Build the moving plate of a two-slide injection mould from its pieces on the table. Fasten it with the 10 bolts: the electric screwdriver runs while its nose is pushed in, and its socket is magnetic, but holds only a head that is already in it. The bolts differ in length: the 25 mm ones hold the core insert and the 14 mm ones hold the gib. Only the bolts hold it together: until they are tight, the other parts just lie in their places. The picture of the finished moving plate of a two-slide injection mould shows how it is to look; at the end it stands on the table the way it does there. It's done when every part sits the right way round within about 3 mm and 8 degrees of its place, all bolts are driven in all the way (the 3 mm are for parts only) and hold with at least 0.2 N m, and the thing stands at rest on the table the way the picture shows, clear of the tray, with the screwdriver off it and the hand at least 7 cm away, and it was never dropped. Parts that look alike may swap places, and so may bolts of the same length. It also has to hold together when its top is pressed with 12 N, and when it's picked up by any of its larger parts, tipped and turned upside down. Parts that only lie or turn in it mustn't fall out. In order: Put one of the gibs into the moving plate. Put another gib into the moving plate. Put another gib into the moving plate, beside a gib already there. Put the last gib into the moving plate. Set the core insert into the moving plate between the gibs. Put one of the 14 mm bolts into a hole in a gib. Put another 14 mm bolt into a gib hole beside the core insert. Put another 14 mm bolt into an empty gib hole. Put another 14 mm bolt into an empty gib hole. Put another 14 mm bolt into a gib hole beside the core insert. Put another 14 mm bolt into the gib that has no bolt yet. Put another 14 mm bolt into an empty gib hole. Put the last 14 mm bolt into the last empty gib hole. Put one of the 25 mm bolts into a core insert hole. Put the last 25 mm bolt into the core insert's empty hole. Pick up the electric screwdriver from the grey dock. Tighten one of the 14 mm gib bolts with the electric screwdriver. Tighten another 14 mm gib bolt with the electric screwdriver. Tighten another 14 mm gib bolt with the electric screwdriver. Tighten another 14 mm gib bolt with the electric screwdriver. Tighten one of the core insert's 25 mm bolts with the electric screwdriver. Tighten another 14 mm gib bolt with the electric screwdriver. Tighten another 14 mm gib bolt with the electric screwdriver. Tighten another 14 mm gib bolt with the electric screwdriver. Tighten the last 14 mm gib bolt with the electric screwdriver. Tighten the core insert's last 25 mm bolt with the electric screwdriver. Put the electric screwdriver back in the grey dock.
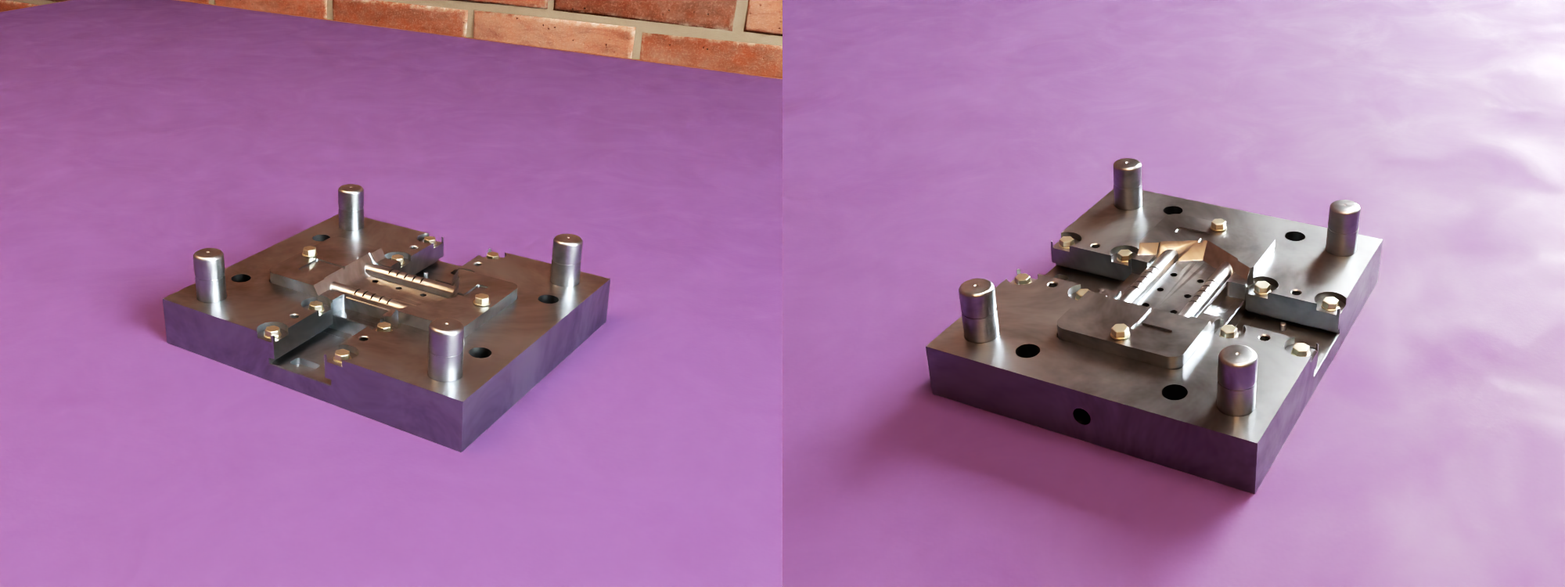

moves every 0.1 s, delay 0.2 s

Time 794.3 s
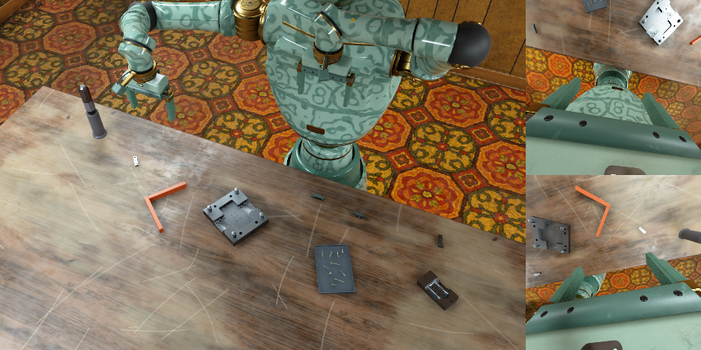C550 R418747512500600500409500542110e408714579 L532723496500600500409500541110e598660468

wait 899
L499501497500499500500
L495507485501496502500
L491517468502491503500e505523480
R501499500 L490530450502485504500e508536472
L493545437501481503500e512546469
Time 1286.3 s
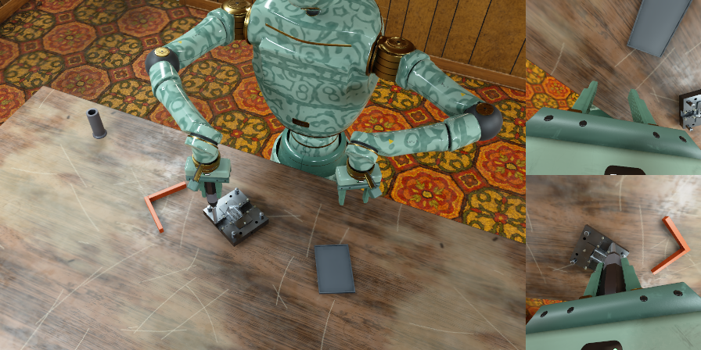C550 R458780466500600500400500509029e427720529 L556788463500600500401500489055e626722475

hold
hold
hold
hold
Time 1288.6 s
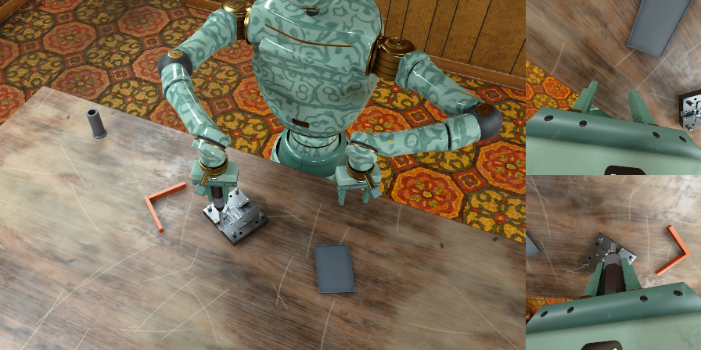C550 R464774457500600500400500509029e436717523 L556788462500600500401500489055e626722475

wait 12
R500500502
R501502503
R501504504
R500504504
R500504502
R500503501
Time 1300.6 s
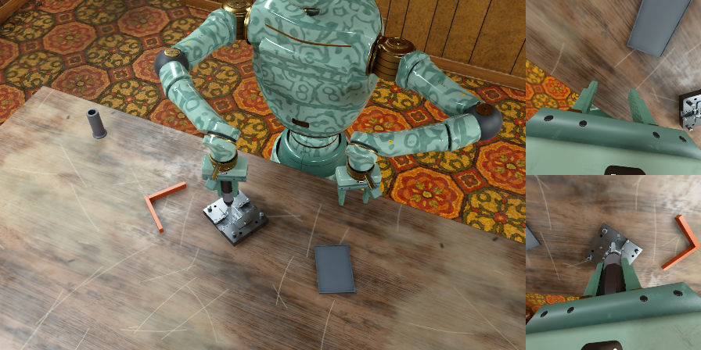C550 R469775463500600500400500509029e434717525 L556788462500600500401500489055e626722475

R501501500
R501501500
R500501501
R500501501
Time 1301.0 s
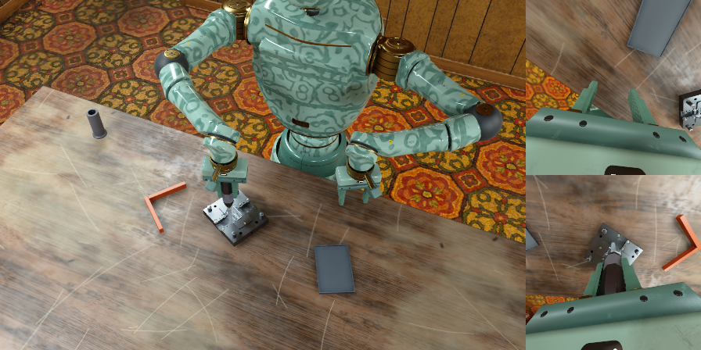C550 R469777463500600500400500509029e434718525 L556788462500600500401500489055e626722475

hold
R501500500
R500501500
R500502501
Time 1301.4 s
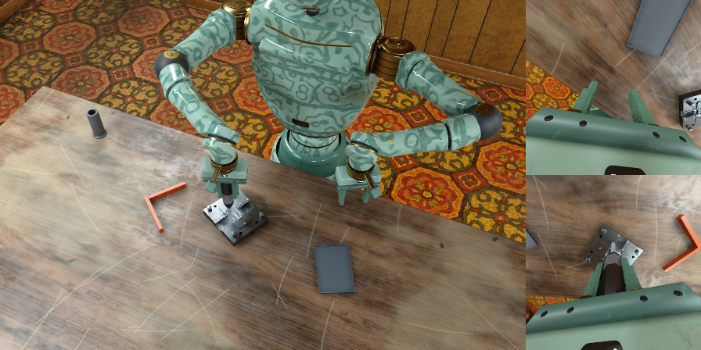C550 R469778463500600500400500509029e434718525 L556788462500600500401500489055e626722475

R499503501
R500504501
R500504501
hold
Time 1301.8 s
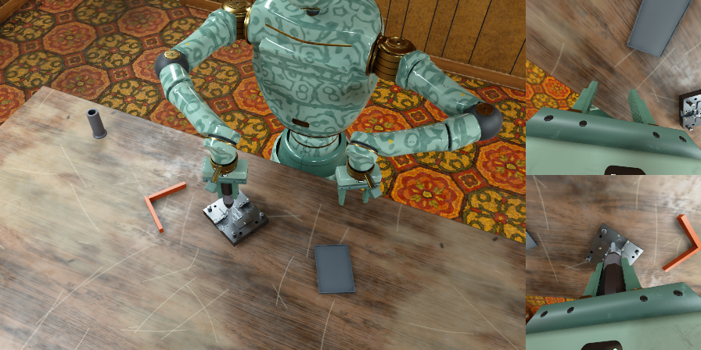C550 R469778463500600500400500509029e434718525 L556788463500600500401500489055e626722475

hold
R500503500
hold
R500503501
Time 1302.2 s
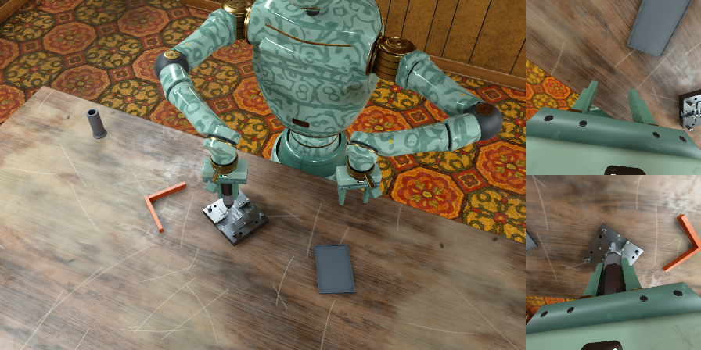C550 R469778463500600500400500509029e434719525 L556788463500600500401500489055e626722475

R500503501
hold
hold
hold
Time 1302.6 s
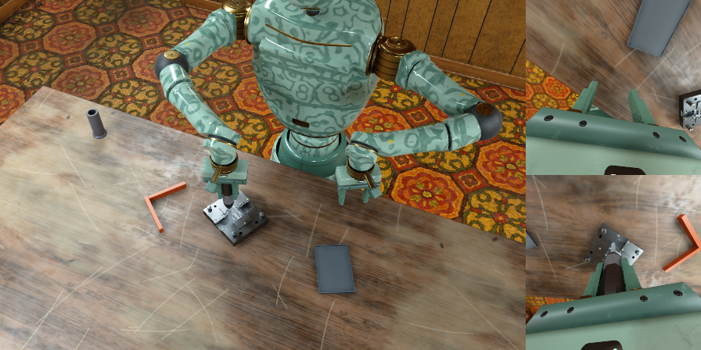C550 R469779463499600500400500509029e434719525 L556788463500600500401500489055e626722475

R500503501
hold
hold
hold
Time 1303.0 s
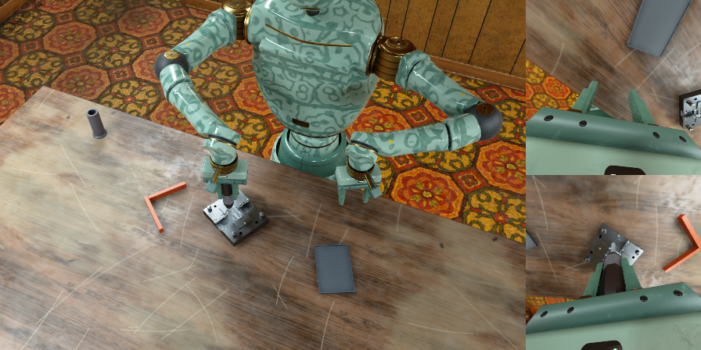C550 R469779463499600500400499509029e434719525 L556788463500600500401500489055e626722475

R500504501
hold
hold
R500503500
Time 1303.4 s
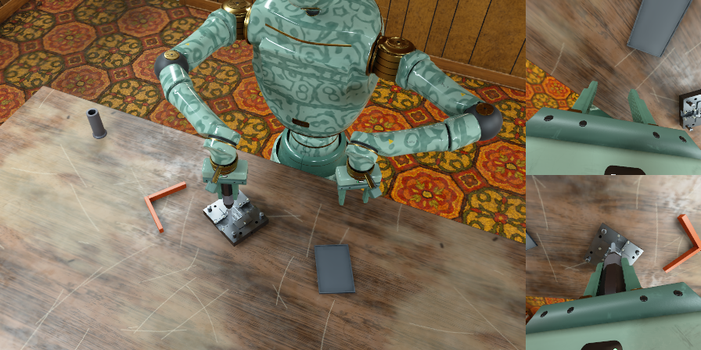C550 R469779463500600500400500509029e434719525 L556788463500600500401500489055e626722475

hold
hold
hold
hold
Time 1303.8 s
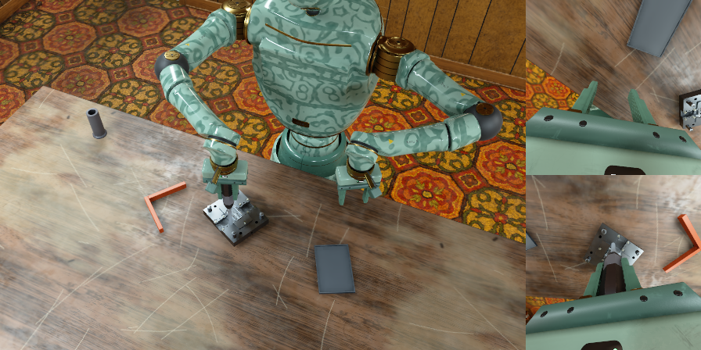C550 R469779463500600500400500509029e434719525 L556788463500600500401500489055e626722475

hold
hold
hold
R500504501
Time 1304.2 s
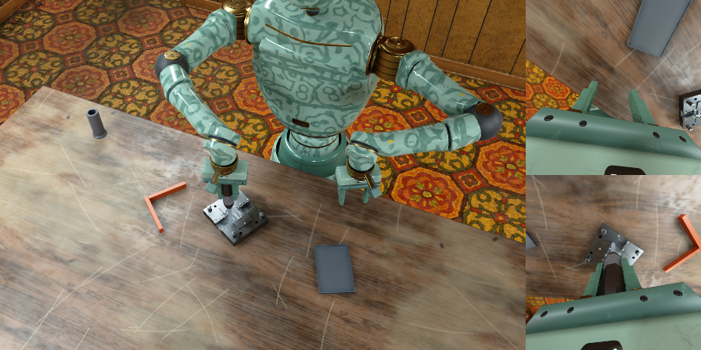C550 R469779463499600500400499509029e434719525 L556788463500600500401500489055e626722475

hold
hold
hold
hold
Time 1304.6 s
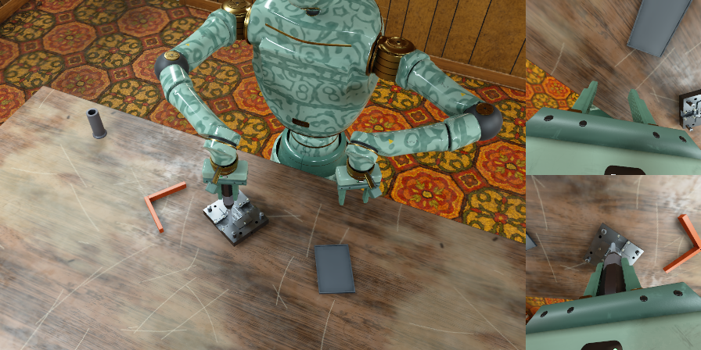C550 R469779463499600500400499509029e434719525 L556788463500600500401500489055e626722475

hold
hold
hold
hold
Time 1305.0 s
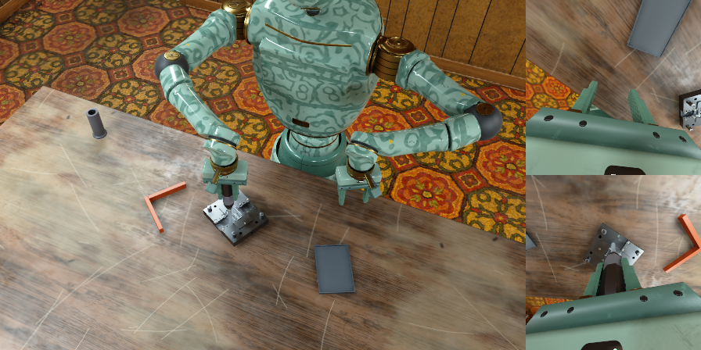C550 R469779463500600500400500509029e434719525 L556788463500600500401500489055e626722475

hold
R500503501
hold
hold
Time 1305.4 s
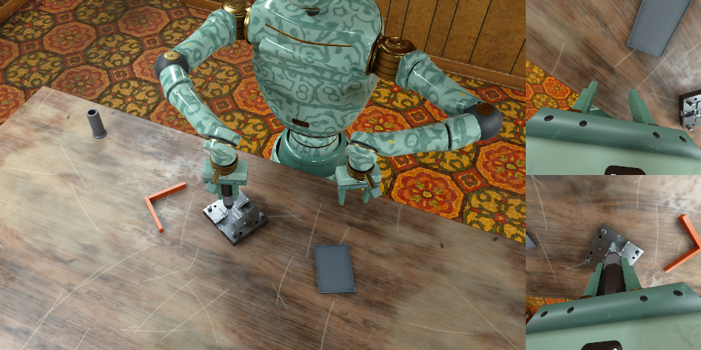C550 R469779463500600500400500509029e434719525 L556788463500600500401500489055e626722475

R500503500
hold
R500504501
hold
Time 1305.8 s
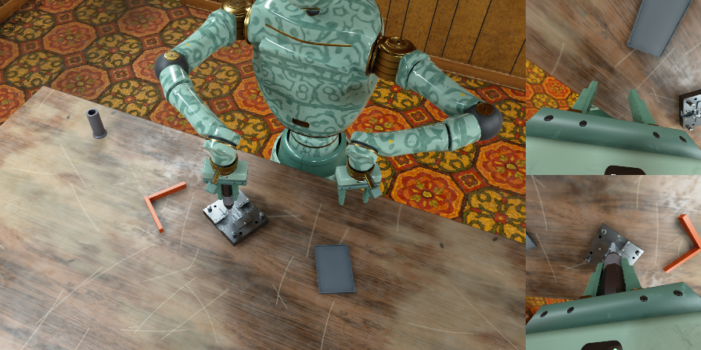C550 R469780463500600500400500509029e434719525 L556788463500600500401500489055e626722475

hold
hold
hold
hold
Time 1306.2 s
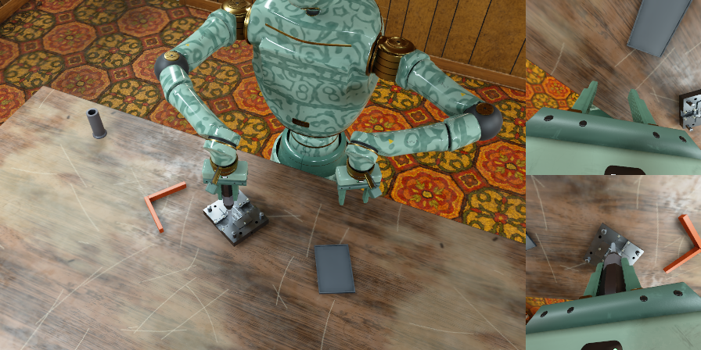C550 R469780463500600500400500509029e434720525 L556788463500600500401500489055e626722475

hold
hold
hold
hold
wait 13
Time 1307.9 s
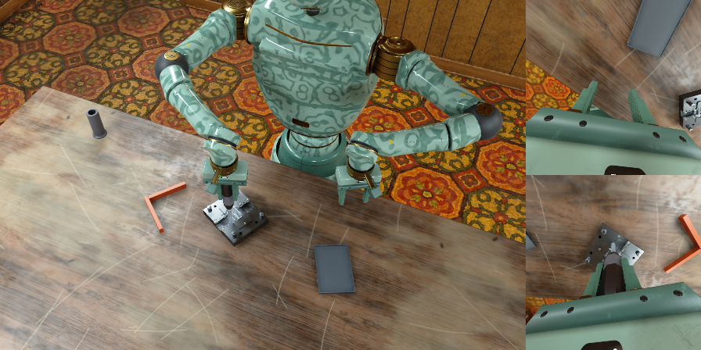C550 R469780463500600500400500509029e434720525 L556788463500600500401500489055e626722475

hold
hold
hold
hold
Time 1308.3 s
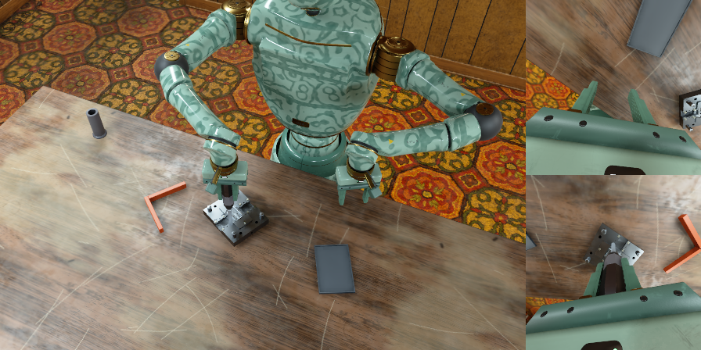C550 R469780463500600500400500509029e434720525 L556788463500600500401500489055e626722475

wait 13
R500502501
R500500500
R501494500
R502488500
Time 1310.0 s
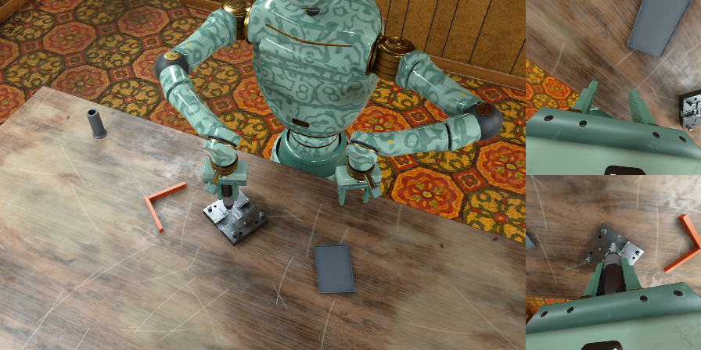C550 R469780463500600500400500509029e434720525 L556788463500600500401500489055e626722475

R510482498
R520479497
R523484497
R521490497
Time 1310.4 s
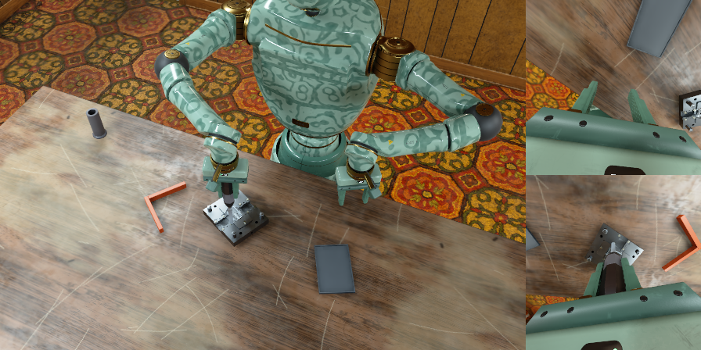C550 R472775462500600500400500509029e437716523 L556788462500600500401500489055e626722475

R514495498
hold
hold
hold
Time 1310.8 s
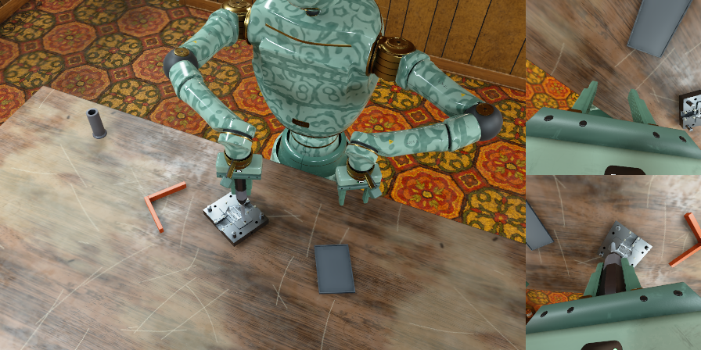C550 R479771461500600500400500509029e441714521 L556788462500600500401500489055e626722475

hold
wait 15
R500500501
R500502503
R500503504
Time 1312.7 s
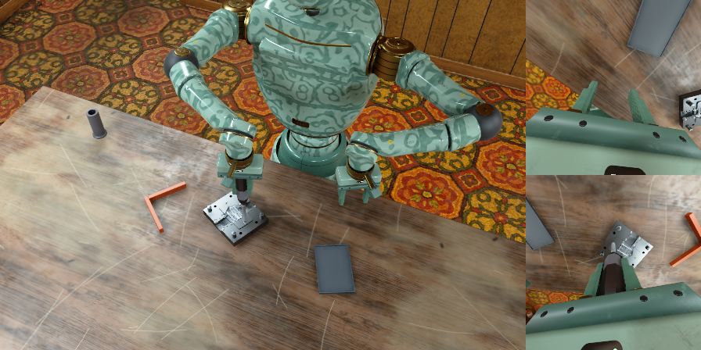C550 R479771461500600500400500509029e441714521 L556788462500600500401500489055e626722475

R501503504
R501504502
R500504501
R500503501
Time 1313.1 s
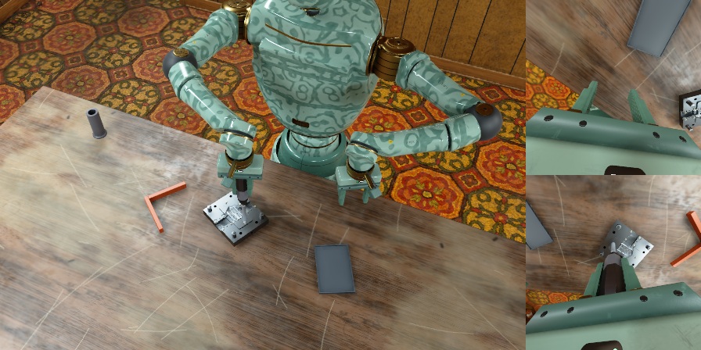C550 R479773462500600500400500509029e440715522 L556788462500600500401500489055e626722475

R500501501
R500500501
R500500501
R500501501
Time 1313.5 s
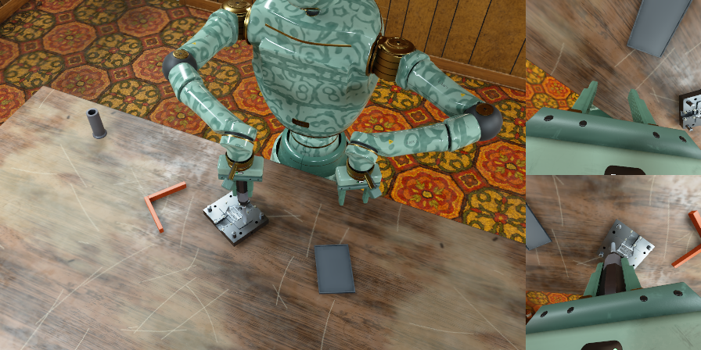C550 R479775462500600500400500509029e440716522 L556788462500600500401500489055e626722475

R500501501
R500500500
R500501500
R500502501
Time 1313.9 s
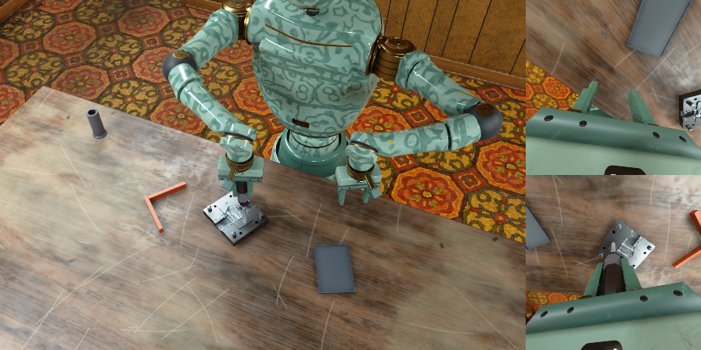C550 R479775463500600500400500509029e440716522 L556788462500600500401500489055e626722475

R500504501
R500504501
hold
R500503501
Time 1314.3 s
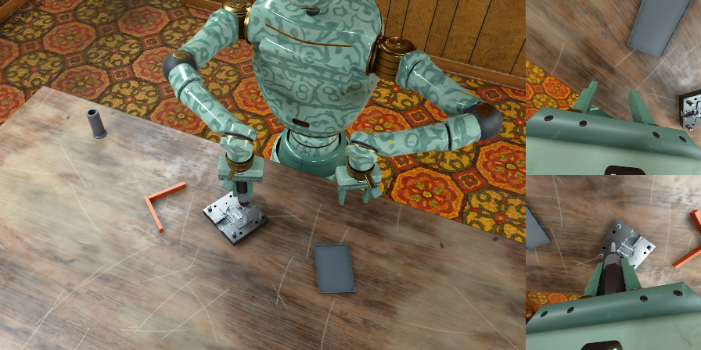C550 R479776463500600500400500509029e440717522 L556788463500600500401500489055e626722475

hold
hold
R500503500
hold
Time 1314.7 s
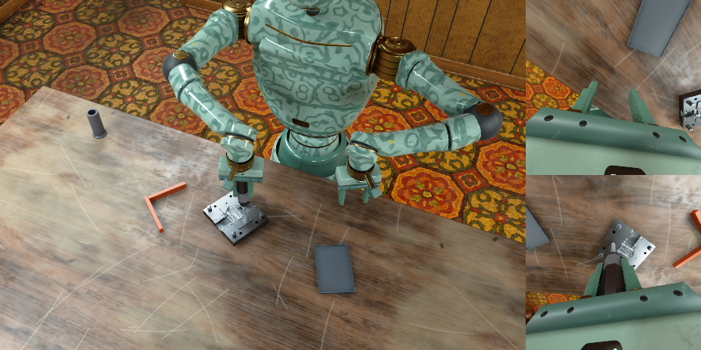C550 R479776463500600500400500509029e440717522 L556788463500600500401500489055e626722475

R500503501
hold
R500503501
hold
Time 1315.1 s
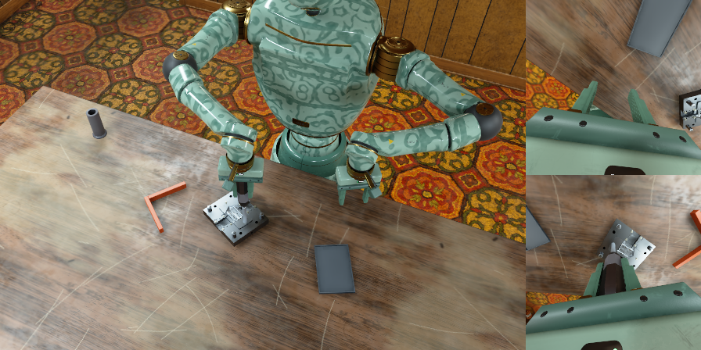C550 R479776463500600500400500509029e440717522 L556788463500600500401500489055e626722475

R500503500
hold
hold
R500503501
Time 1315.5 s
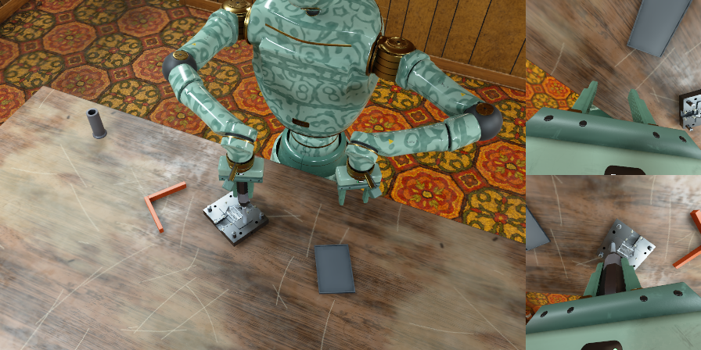C550 R479776463500600500400500509029e440717522 L556788463500600500401500489055e626722475

hold
R500503500
hold
R500504500
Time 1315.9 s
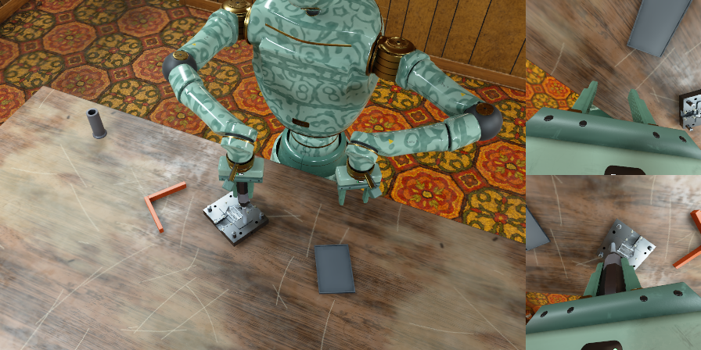C550 R479776463500600500400500509029e440717522 L556788463500600500401500489055e626722475

hold
hold
hold
hold
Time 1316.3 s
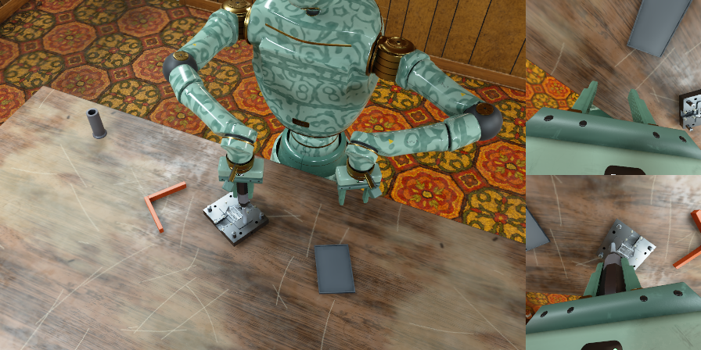C550 R479777463500600500400500509029e440717521 L556788463500600500401500489055e626722475

hold
hold
R500503501
hold
